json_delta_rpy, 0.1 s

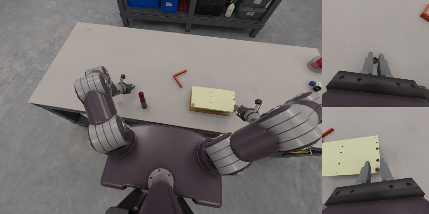R 418 -439 153, 71 7 -70, 9 -100 0, 28. L 528 326 43, 65 -28 -71, -39 -92 0, 18. Base. Camera 1 10 942, 39 6 -92, 16 -99 0

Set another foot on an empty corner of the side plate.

{"left": {"position": {"x": 1.0, "y": -15.2, "z": 17.8}, "rotation": {"roll": 0.0, "pitch": 0.0, "yaw": -1.7}, "grip": 0.00}}
